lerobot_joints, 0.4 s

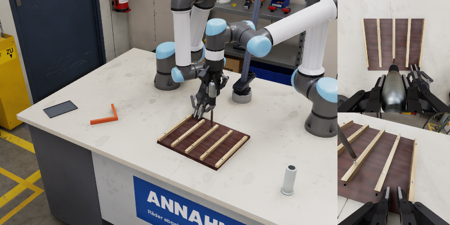R joints 55 24 150 204 124 -147, 292 -96 39, 69 1 -72, 16 -98 14, 14. L joints 38 3 104 107 90 32, 365 9 233, 0 0 -100, -10 -100 0, 35. Camera 1658 630 1026, -71 -46 -54, -54 84 -2
{"right_j1.pos": 54.5, "right_j2.pos": 23.9, "right_j3.pos": 150.2, "right_j4.pos": 203.7, "right_j5.pos": 124.0, "right_j6.pos": -146.9, "right_grip.pos": 16, "left_j1.pos": 38.2, "left_j2.pos": 2.6, "left_j3.pos": 104.4, "left_j4.pos": 107.0, "left_j5.pos": 89.9, "left_j6.pos": 32.5, "left_grip.pos": 41}

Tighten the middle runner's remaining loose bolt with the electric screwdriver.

{"right_j1.pos": 54.4, "right_j2.pos": 24.4, "right_j3.pos": 150.0, "right_j4.pos": 203.8, "right_j5.pos": 124.0, "right_j6.pos": -147.0, "right_grip.pos": 17, "left_j1.pos": 38.6, "left_j2.pos": 2.0, "left_j3.pos": 106.0, "left_j4.pos": 108.1, "left_j5.pos": 89.9, "left_j6.pos": 32.9, "left_grip.pos": 30}
